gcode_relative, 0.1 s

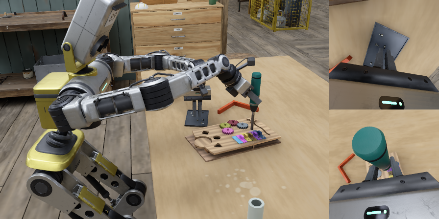R 658 17 175, 66 25 -71, 34 -94 -1, 33. L 451 177 32, 0 -1 -100, -99 -10 0, 8. Base. Camera 447 -1137 691, -9 90 -43, 100 8 -4

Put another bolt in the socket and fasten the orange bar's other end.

T1 G91 G1 X0.0 Y0.0 Z0.0 A0.0 B0.0 C0.0 S1.4
T2 G91 G1 X0.0 Y0.4 Z-0.7 A0.0 B0.0 C0.0 S9.0
